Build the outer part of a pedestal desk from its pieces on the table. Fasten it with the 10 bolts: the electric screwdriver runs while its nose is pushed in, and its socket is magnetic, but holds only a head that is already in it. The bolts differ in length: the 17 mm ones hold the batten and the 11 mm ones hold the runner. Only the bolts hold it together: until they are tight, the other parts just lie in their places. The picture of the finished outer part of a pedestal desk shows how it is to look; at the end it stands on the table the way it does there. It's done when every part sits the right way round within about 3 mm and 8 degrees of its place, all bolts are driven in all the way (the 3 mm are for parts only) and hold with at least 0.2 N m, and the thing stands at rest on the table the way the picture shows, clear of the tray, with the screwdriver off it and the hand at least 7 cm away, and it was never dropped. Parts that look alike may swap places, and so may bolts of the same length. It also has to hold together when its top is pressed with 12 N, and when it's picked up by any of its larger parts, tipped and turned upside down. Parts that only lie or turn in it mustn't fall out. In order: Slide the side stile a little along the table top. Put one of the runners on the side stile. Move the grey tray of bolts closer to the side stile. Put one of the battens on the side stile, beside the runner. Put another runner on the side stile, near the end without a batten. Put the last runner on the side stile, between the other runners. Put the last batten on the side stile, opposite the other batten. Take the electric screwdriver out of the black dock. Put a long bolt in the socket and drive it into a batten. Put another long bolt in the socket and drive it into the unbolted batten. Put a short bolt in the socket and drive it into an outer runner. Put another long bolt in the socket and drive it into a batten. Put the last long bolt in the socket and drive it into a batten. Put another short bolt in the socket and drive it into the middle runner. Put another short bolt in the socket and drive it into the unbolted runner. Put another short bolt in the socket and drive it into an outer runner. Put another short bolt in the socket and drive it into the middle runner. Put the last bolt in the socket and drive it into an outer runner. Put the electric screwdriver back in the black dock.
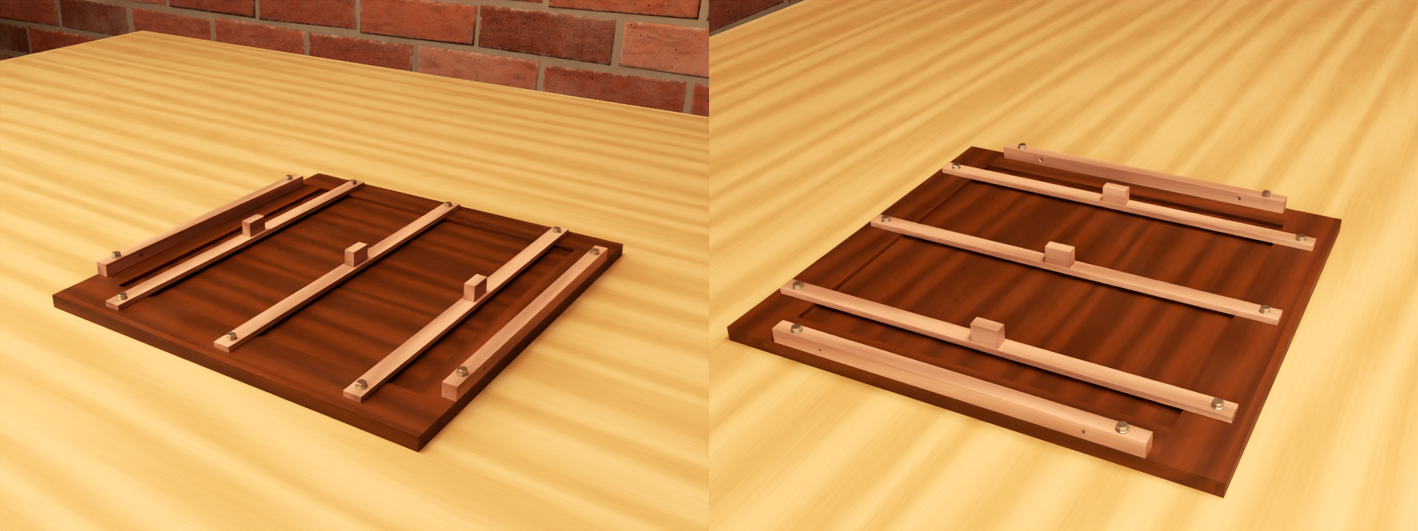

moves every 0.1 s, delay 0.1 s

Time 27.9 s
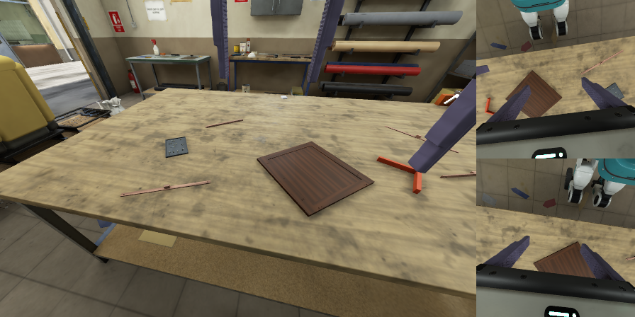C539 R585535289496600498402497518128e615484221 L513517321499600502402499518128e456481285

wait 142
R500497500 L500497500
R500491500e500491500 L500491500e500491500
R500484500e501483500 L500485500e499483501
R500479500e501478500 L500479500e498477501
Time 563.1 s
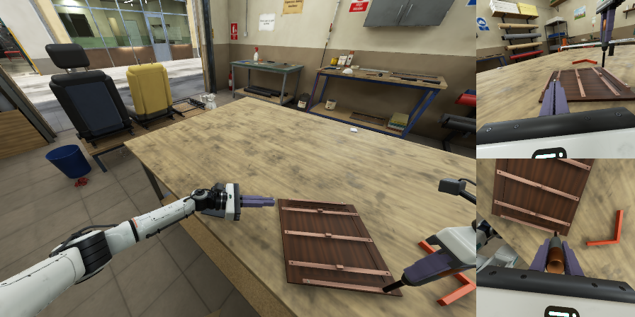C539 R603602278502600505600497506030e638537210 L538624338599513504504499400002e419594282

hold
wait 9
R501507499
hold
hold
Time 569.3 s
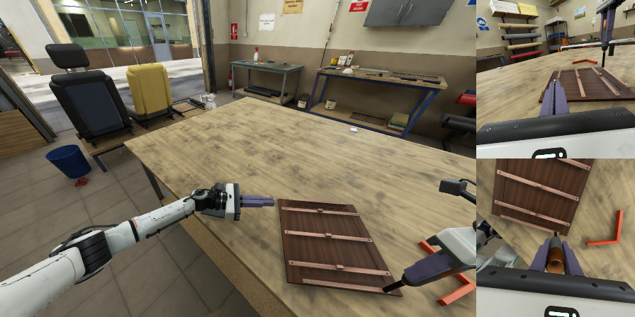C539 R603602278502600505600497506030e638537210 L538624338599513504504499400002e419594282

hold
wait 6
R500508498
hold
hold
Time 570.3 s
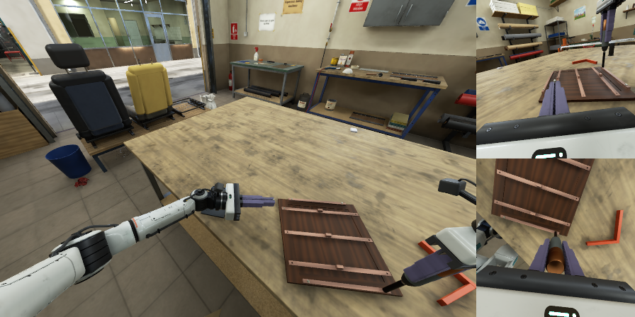C539 R603602278503600505600497506030e638537210 L538624338599513504504499400002e419594282

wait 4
R501507498
hold
R500507499
hold
hold
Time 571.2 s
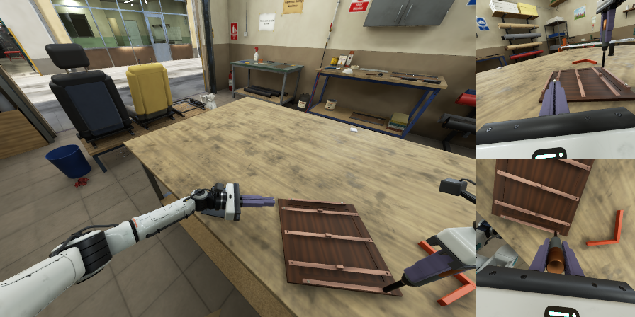C539 R603602278502600505600497506030e638537210 L538624338599513504504499400002e419594282

R500507498
hold
hold
hold
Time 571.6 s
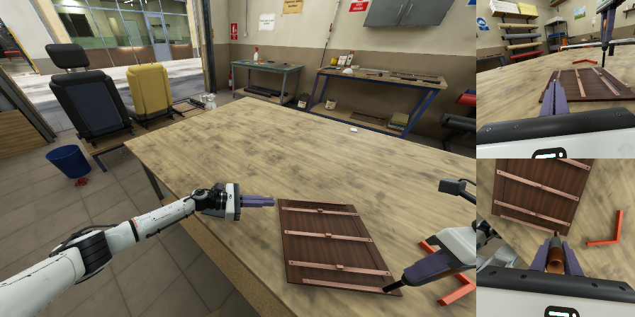C539 R603602278503600505600497506030e638537210 L538624338599513504504499400002e419594282

R500508499
hold
hold
R500508498
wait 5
R500507499
hold
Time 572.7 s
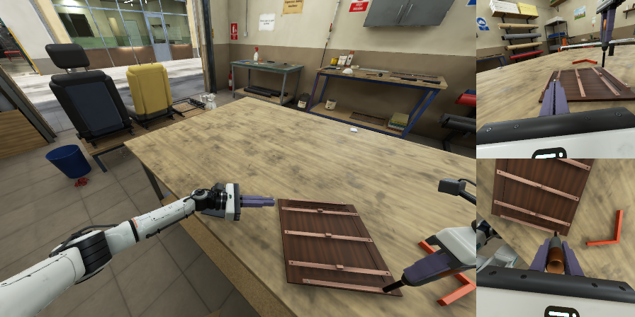C539 R603602278503600505600497506030e638537210 L538624338599513504504499400002e419594282

R500507498
hold
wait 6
R500508499
hold
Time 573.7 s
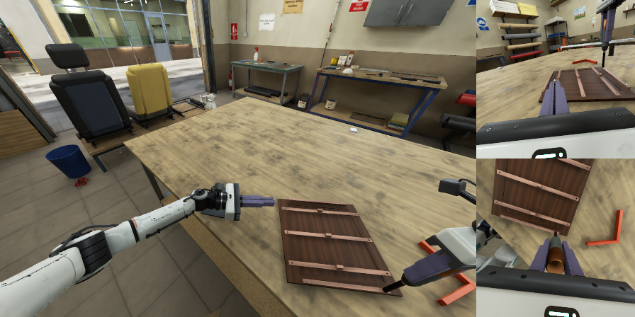C539 R603602278503600505600497506030e638537210 L538624338599513504504499400002e419594282

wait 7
R500507498
hold
hold
R500507499
hold
hold
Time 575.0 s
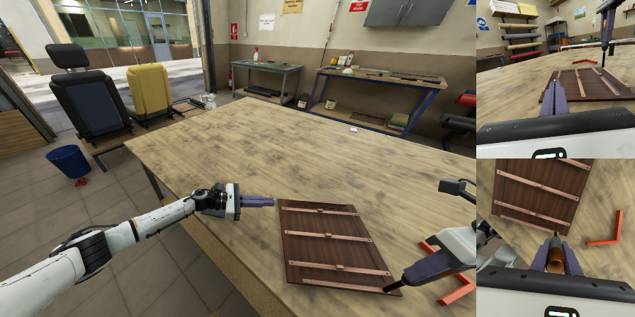C539 R603602278503600505600497506030e638537210 L538624338599513504504499400002e419594282

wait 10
R501507498
hold
hold
hold
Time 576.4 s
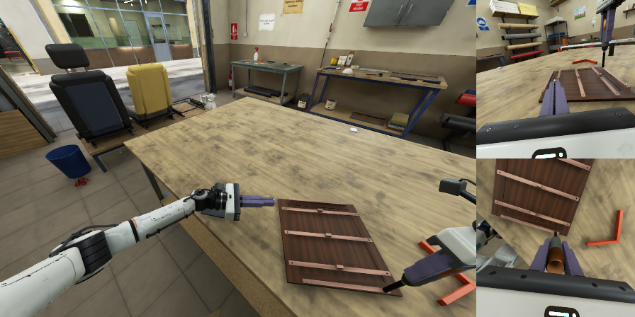C539 R603602278502600505600497506030e638537210 L538624338599513504504499400002e419594282

hold
hold
R500508498
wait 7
R500507499
hold
hold
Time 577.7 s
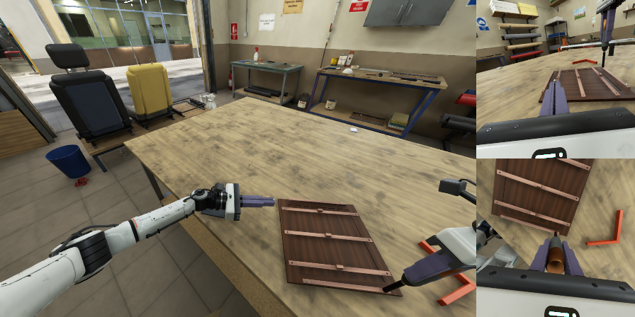C539 R603602278503600505600497506030e638537210 L538624338599513504504499400002e419594282

hold
hold
hold
R500508499
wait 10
R500507498
hold
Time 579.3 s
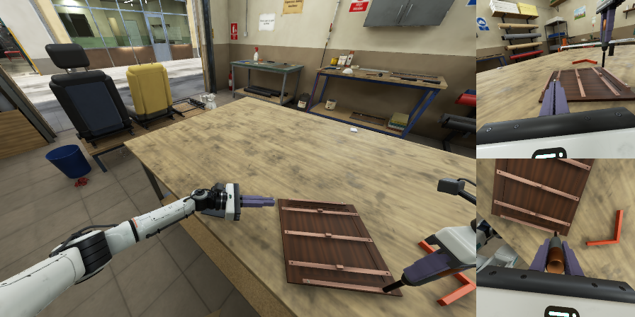C539 R603602278503600504600497506030e638537211 L538624338599513504504499400002e419594282

hold
R501507499
hold
hold
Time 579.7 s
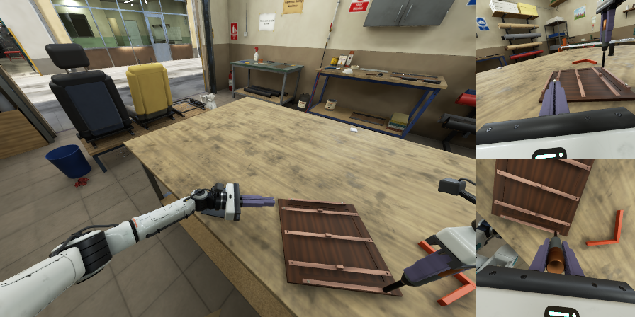C539 R603602278502600505600497506030e638537210 L538624338599513504504499400002e419594282

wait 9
R500504499
R500498499500500500500
R500496499
hold
hold
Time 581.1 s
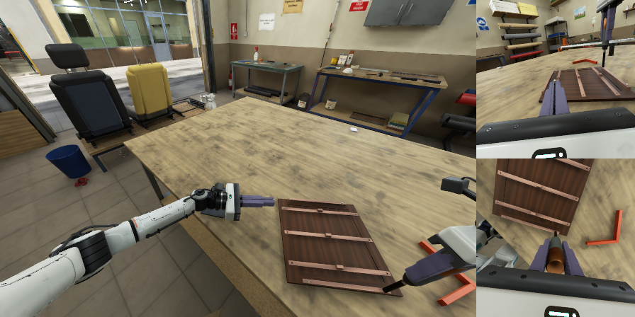C539 R603601277502600505600497506030e638537210 L537624338599513504504498400002e418594282

hold
hold
hold
hold
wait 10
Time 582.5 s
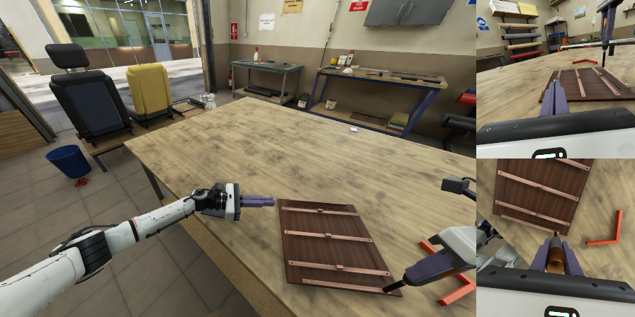C539 R603601277502600505600497506030e638537210 L537624338599513504504499400002e418594282

hold
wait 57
R501502500
R501504500499500500500
R501506499 L500500500
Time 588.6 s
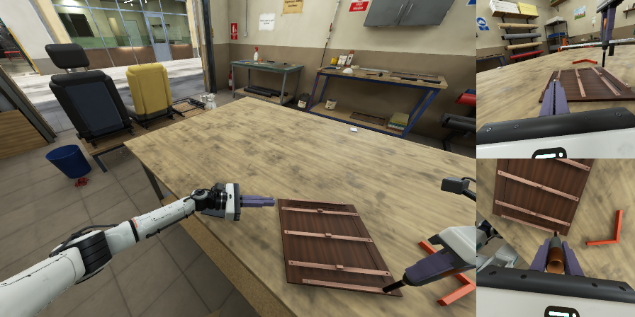C539 R603601278502600505600498506030e638537210 L537624338599513504504499400002e418594282

R500507499
R500507499
R500508499
hold
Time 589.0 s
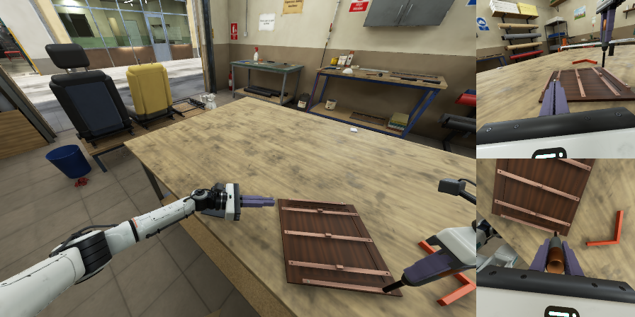C539 R603602278502600505600497507030e638537210 L538624338599513504504499400002e418594282

hold
hold
hold
hold
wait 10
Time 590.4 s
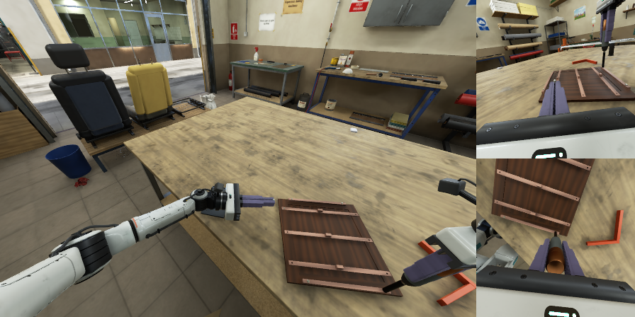C539 R603602278503600505600497507030e638537210 L538624338599513504504499400002e419594282

hold
hold
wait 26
R500505499
R500503500500500500500
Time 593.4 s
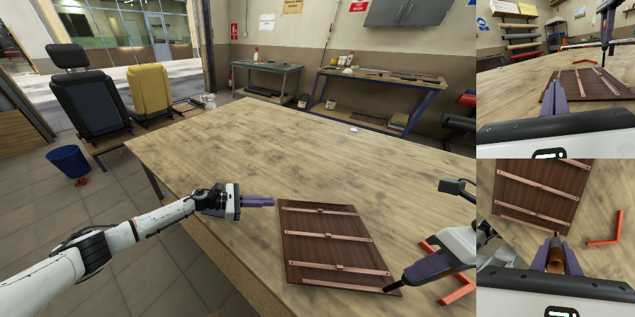C539 R603602278503600505600497507030e638537210 L538624338599513504504499400002e419594282

R500500500
R500498501
R497499504498500497500e500494514
R493500506495500494500 Le500500500
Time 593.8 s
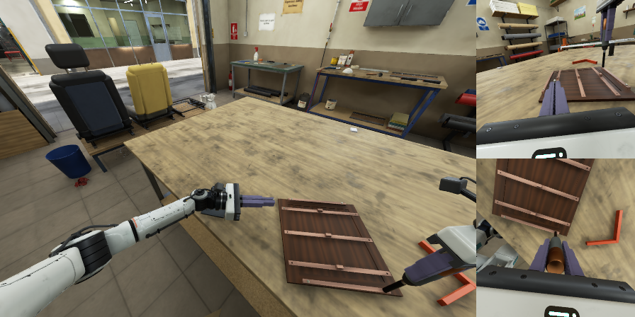C539 R603601278503600504600497507030e638537210 L537624338599513504504499400002e418594282

R490501509493500492500e496492541
R489502510492500491500 Le499502500
R489503510492500490500e488492547 L500500500501500500500
R490502510492500490500 Le498502500
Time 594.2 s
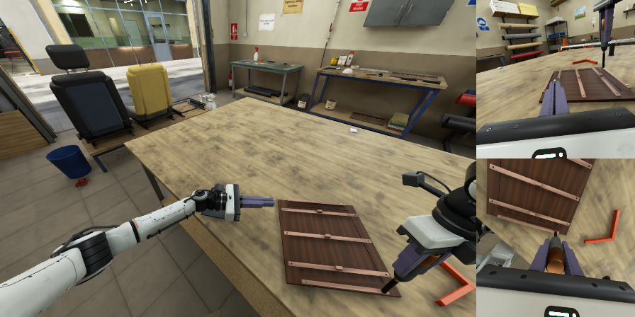C539 R599602282514599494599486508030e636536228 L537625338599513504504499400002e419594282

R490503510492500491500e483494543
R490504509492500491500
R490504508492500492500
R492503506494500493500e482495528
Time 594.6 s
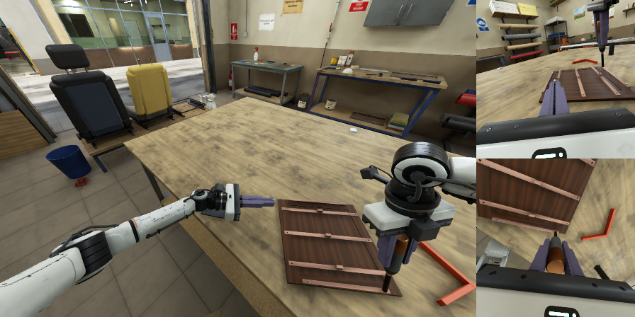C539 R593603287529594481596472510030e628533248 L537625338599513504504499400002e418594282

R495500503496500496500
R498496502498500498500e493492508
R499492500e496488503
R499488500
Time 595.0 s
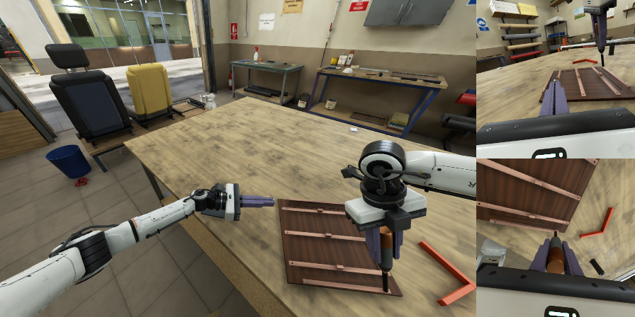C539 R591603289536590474593466512030e622530256 L537624338599513504504499400002e418594282

R497486502e496485501
R493484506
R483481516502500503500
R473481525504500505500
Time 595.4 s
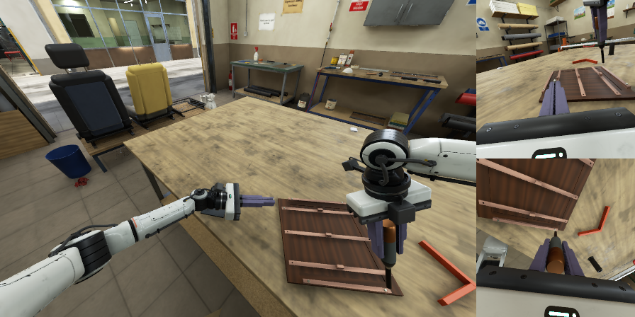C539 R590598289536590474593466512030e620524257 L537624338599513504504499400002e418594282

R467483531506500506500
R462486534506500507500
R461486535506500507500
R461486534506500507500e477492519
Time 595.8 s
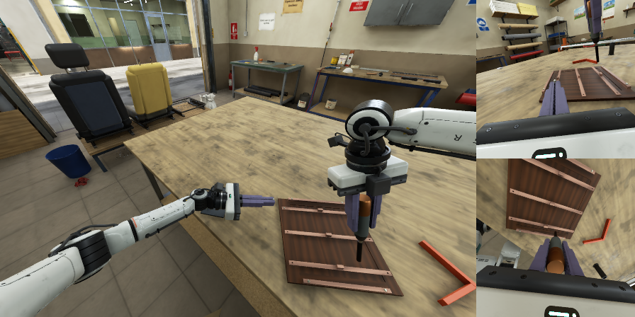C539 R576589302528594481596474510030e613521265 L537624338599513504504499400002e418593282

R461485534507500507500
R461485535507500507500
R462486535507500507500
R463485535507500506500
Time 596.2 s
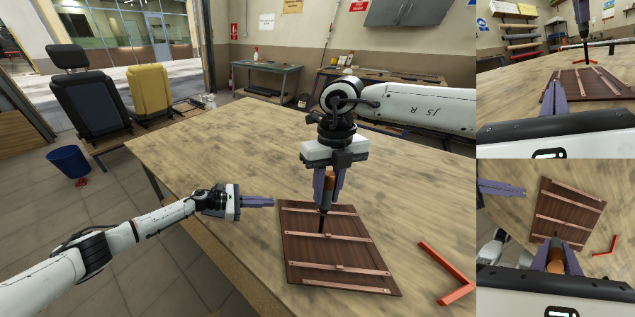C539 R558584317517598490598483508030e602519273 L537625338599513504504499400002e418594282

R463484536507500506500
R462485535506500507500
R467490530506500506500
R474496524505500505500
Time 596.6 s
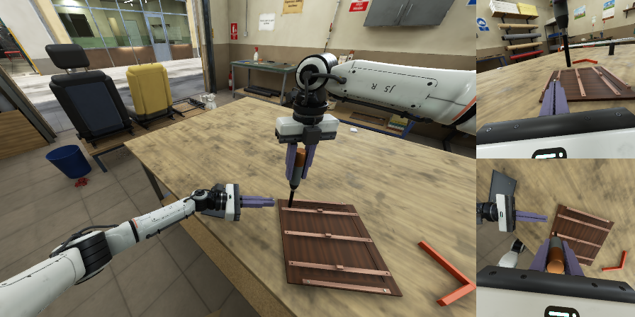C539 R544578331509600498599492507030e589518280 L537625338599513504504499400002e418594282

R487502514503500503500
R497505505
R501503500501500500500
hold
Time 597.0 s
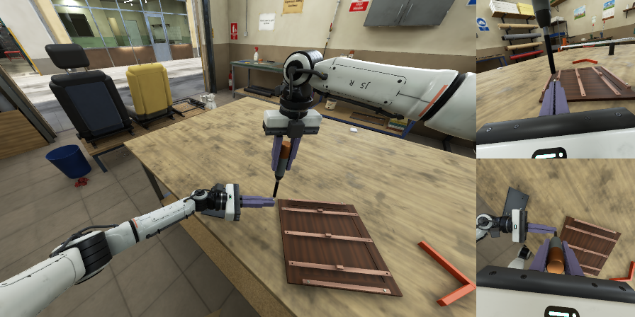C539 R535578339503600503600497506030e583519282 L537625338599513504504499400002e418594282

hold
hold
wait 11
L500499500
L500498500
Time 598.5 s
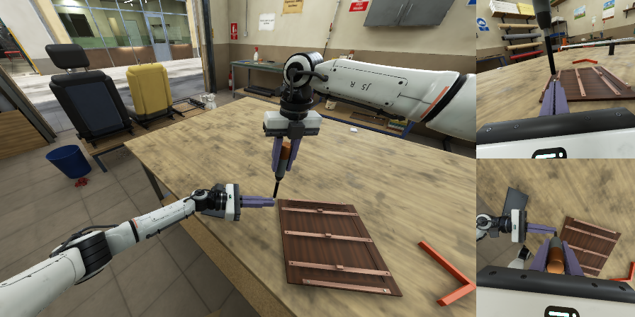C539 R535578339503600503600497506030e584519282 L537625338599513504504499400002e418594282

L500496500
L500495500
L501494500
L501494499
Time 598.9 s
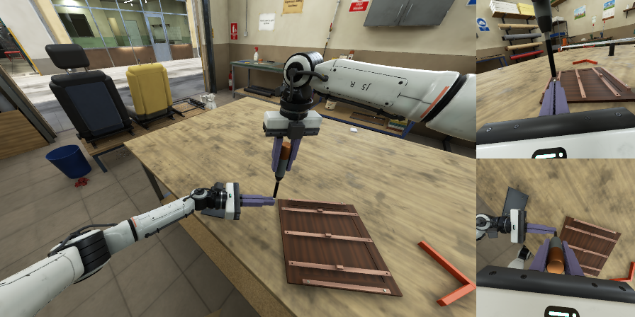C539 R535578339503600503600497506030e584519282 L537623338599513504504499400002e418593282

L500495499
L500496500
L500496500
L500496500
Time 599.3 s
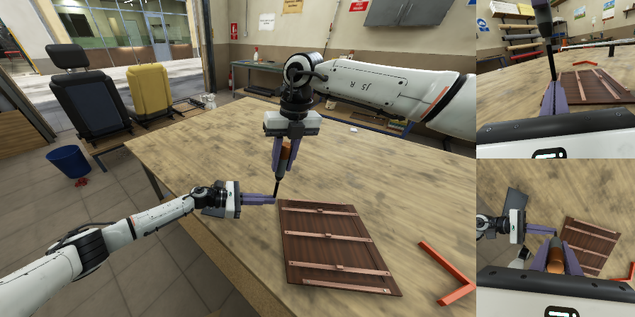C539 R535578339503600503600497506030e584519282 L538621338599513504504499400002e417592283

R500500500 L500496500
L500496500
L500495500
L500495500
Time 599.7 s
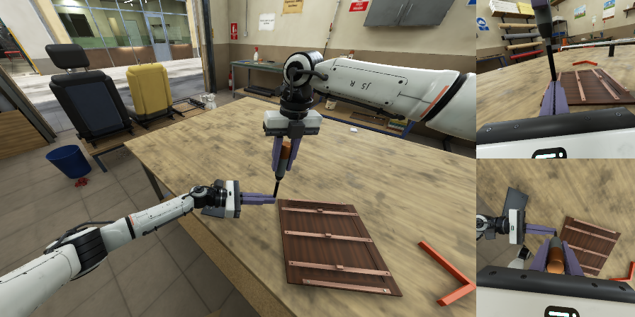C539 R535578339503600503600497506030e583519282 L537620338599514504504499400002e416592283

L500495500
R500502500
L501495500500500498500
L501495500500500496500
